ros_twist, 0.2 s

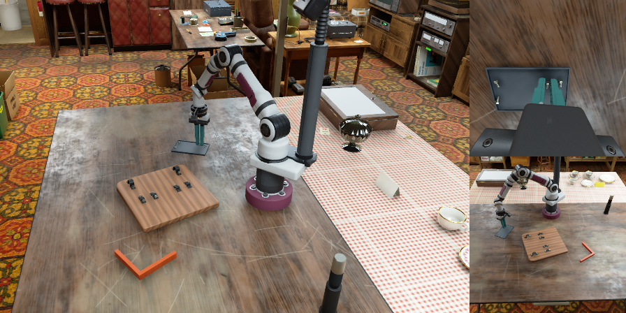R -157 -415 23, 0 0 -100, -26 96 0, 8. Camera 1142 506 932, -74 -42 -52, -51 86 3

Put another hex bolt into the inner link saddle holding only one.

twist: {linear: {x: 0.001, y: 0.003, z: 0.030}, angular: {x: 0.00, y: 0.00, z: 0.00}}
gripper: {position: 0.000}
